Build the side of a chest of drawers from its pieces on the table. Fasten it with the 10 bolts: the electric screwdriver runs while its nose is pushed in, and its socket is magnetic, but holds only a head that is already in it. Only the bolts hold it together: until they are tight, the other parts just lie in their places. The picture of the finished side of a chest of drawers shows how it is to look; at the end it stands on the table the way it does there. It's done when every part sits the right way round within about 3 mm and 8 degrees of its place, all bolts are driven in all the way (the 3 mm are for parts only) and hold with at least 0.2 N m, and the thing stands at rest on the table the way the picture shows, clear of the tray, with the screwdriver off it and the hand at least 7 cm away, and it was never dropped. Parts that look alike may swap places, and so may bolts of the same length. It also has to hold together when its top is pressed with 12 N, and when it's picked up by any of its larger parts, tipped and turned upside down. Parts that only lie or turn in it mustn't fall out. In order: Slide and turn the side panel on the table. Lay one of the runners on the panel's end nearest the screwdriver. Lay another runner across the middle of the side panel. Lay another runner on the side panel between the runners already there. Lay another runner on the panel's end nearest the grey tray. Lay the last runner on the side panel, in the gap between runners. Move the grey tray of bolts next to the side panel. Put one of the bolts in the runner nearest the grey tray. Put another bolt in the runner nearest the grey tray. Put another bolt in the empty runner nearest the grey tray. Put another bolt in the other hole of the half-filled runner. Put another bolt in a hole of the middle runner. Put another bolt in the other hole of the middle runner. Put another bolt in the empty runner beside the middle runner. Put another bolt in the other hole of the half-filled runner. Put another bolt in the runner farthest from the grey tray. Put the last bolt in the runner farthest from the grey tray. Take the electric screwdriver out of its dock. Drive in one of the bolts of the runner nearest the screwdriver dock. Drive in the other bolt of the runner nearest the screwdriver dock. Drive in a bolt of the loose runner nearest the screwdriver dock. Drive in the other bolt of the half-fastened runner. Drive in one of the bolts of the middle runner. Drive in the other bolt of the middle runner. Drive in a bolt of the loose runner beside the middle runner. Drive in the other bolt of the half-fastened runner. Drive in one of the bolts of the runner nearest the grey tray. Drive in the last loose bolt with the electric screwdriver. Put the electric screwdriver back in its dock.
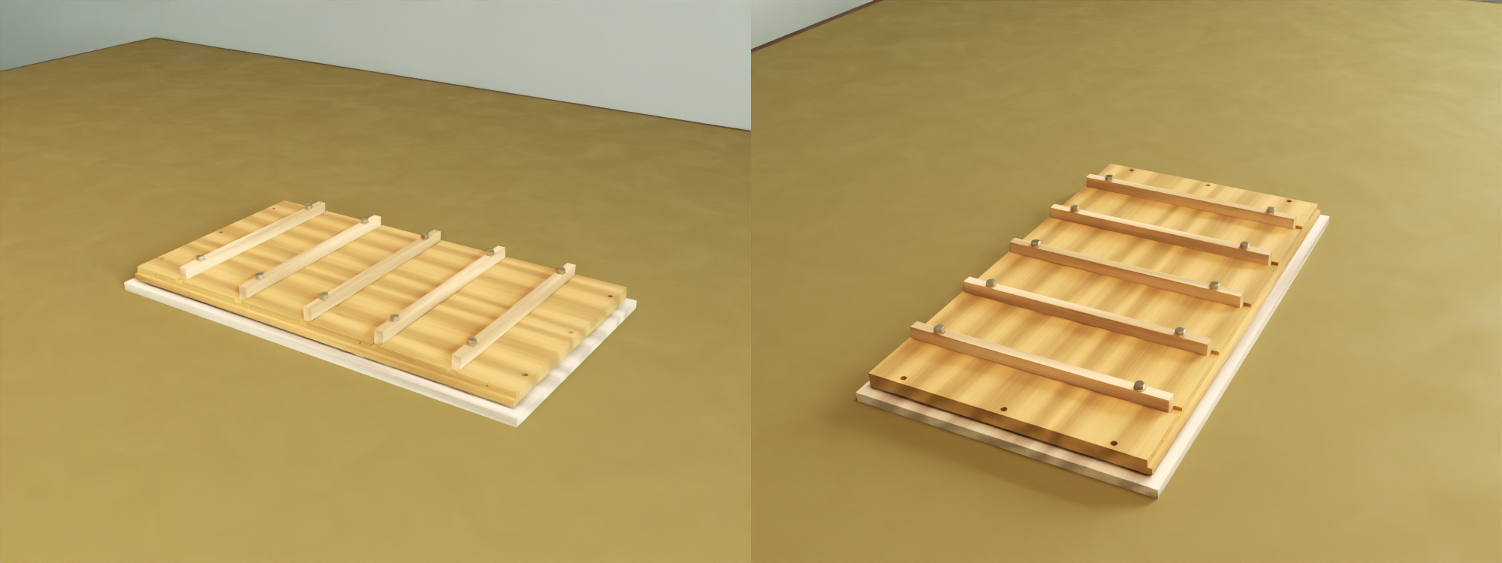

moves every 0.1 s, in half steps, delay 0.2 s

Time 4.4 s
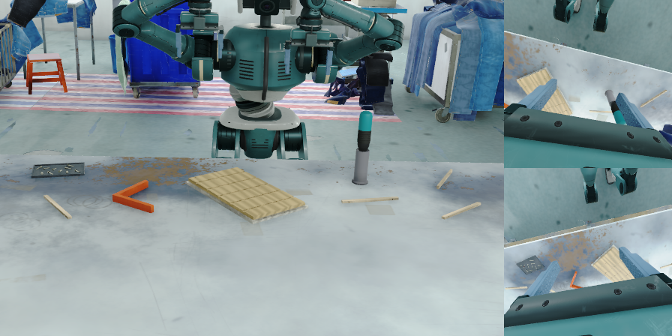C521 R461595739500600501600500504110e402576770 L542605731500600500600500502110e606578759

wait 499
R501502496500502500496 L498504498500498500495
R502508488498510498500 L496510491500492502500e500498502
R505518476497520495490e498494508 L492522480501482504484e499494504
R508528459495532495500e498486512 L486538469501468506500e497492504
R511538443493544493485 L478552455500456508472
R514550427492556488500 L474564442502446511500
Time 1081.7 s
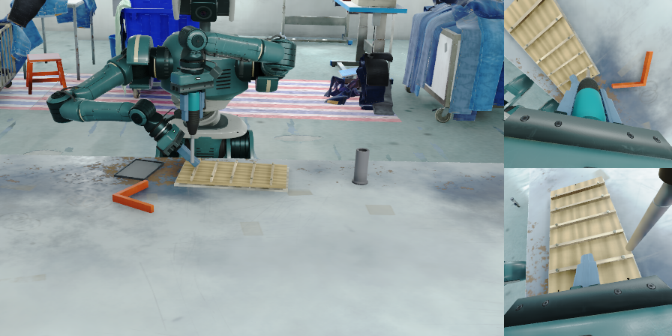C521 R462666700573568495493500400000e357636737 L460628685500600500423500436037e521590725

R500490500
hold
hold
hold
hold
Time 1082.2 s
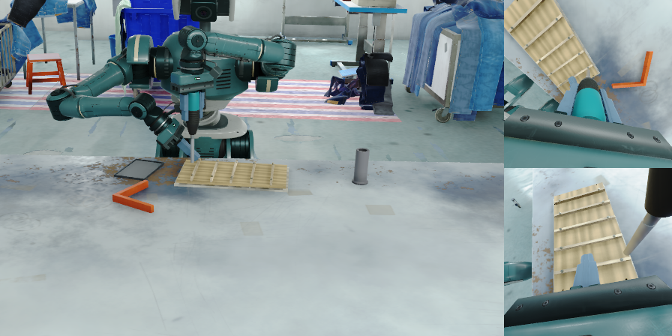C521 R461663700573568495493500400000e357635737 L460628685500600500423500436037e521590725

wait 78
R498494502 L508496502500498500500
R491488502502502502514 L518494503500496500500
R479474502502504509508 L538492505500494500500
R467460504504504513512 L556490507500492500500
R454444507507504518500 L576488506500488500500
R445432510508506520512 L590486509500484500500e579484523
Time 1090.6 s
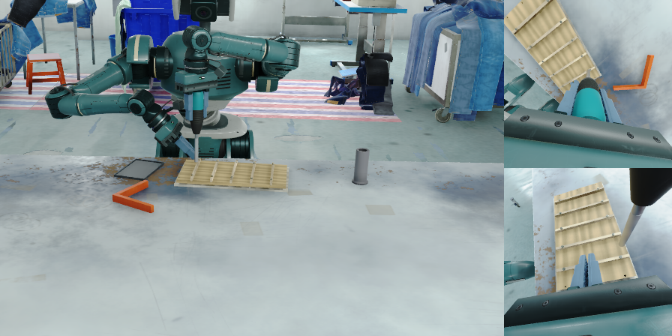C521 R457657700569572495491501400006e355631737 L468627686500600500426500433037e529589726

R439426511508508522500 L596486510500482500500
R435424512508508524507 L598486511500484498500
R435422510508508524500 L598486511500484498500
R439424511508508524506 L596486510500484500500
R439424511506508523500 L598484511500482500500e567492541
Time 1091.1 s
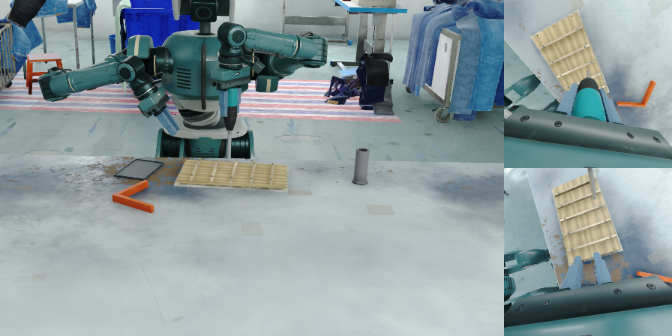C521 R440637703553585496483506402025e351616738 L494624688500600500437500422037e551588733

R439426511506508522505 L598484511500482500500e562480549
R433432510506510522500 L598484511500484500500
R429442511506508523504 L596486510500484500500
R420456511506508523500 L598486509500482498500
R414472512506510523500e475462534 L596486510500484498500
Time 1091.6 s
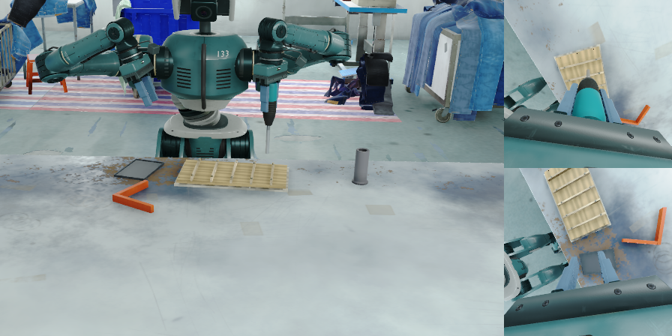C521 R424619706535594497474506404040e349603741 L518621691500600499449499414037e569587746

R404488514504510523500e464456552 L594486510500484500500e538494546
R399498515504510523504e462464560 L596486510500484500500
R399502515504510523500e467476555 L596486510500484500500e529500540
R408500515502508521500e474480550 L594488510500484498500
R424500512503506519500e480482543 L596486510500482498500
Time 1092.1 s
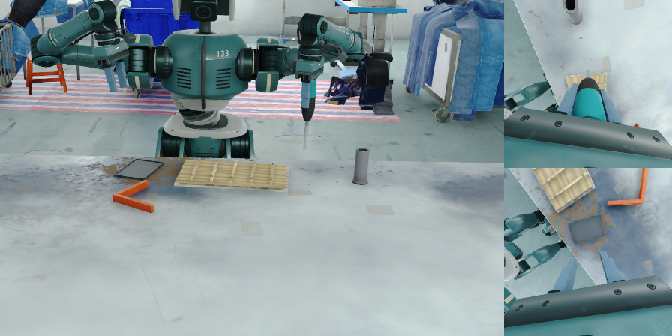C521 R399614710514599498464503407044e340595754 L545618693500600499463499407037e579587757

R446498508502506513500 L594486510500482500500
R467498504500504508500e493492517 L594488508500484500500
R485500503 L588490509500486500500
R496500501 L572496508498488498500
L550502505498490498500
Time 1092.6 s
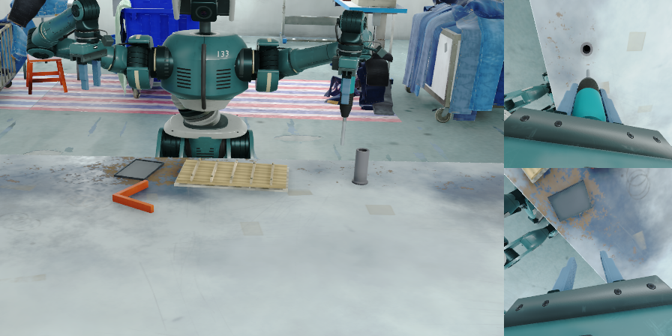C521 R384614712502600499459500409044e337592761 L571615696500600500479500402037e584589764

L530504504
L514506501500498500500
hold
hold
hold
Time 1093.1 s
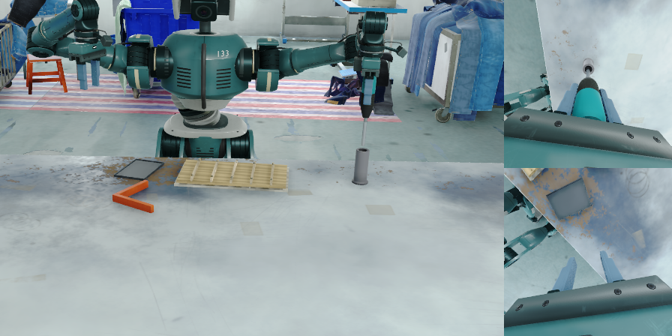C521 R383614712501600499459500409044e337592761 L581617697500600499485499401037e585591766

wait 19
L500500500
L500504500
L500508500
L498508502
L498508502
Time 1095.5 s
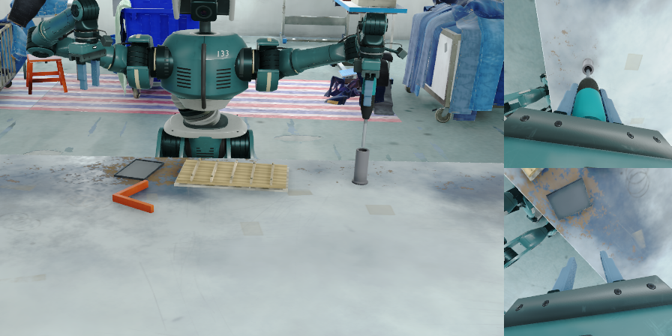C521 R383614712501600499459500409044e337592761 L581618697500600499485499401037e585591766

L500508500
L500508500
L500508500
L500508502
L500508502
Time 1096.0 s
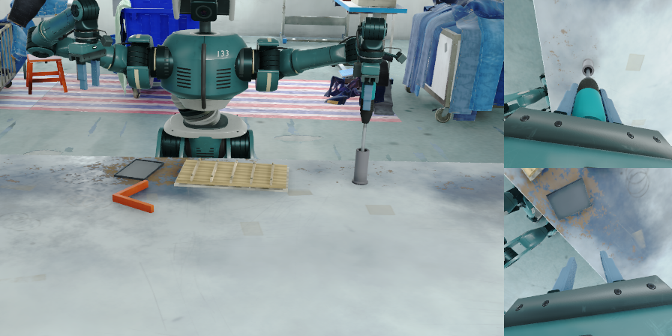C521 R383614712501600499459500409044e337592761 L581621697500600499485499401037e586592767

L500508500
L500508500
L500506500
hold
hold
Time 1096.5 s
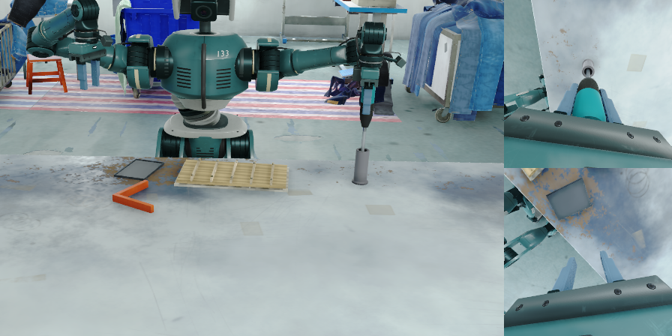C521 R383614712501600499459500409044e337592761 L581624697500600499485499401037e587594768

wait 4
L498500500
L498508502
L500520502
L500534500
L500546500
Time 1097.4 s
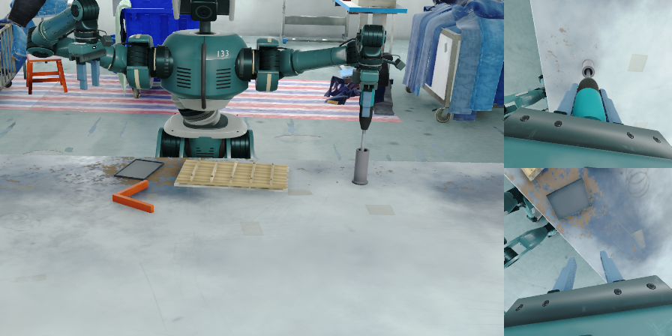C521 R383614712501600499459500409044e337592761 L581627697500600499485499401037e587595768

L500550500
L500544502
L498536502
L498526502
L500516500
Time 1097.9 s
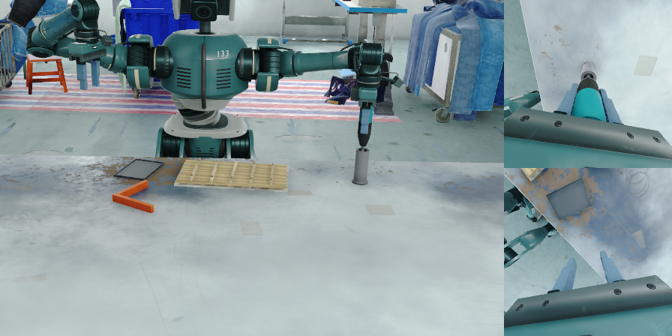C521 R383614712501600499459500409044e337592761 L581639697500600499485499401037e589600770

L500510500
L500506500
L498504502
L498502502
hold
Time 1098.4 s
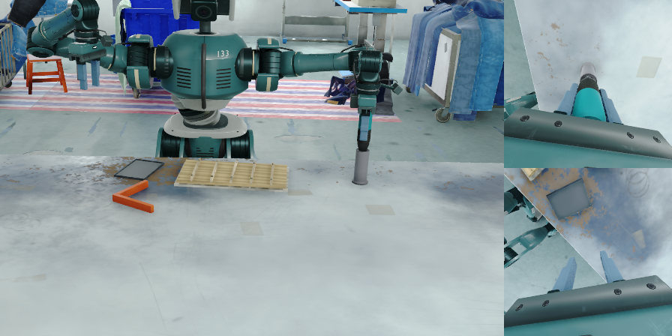C521 R383614712501600499459500409044e337592761 L581643697501600499485499401037e590601771

hold
hold
hold
hold
L498502502502500500524
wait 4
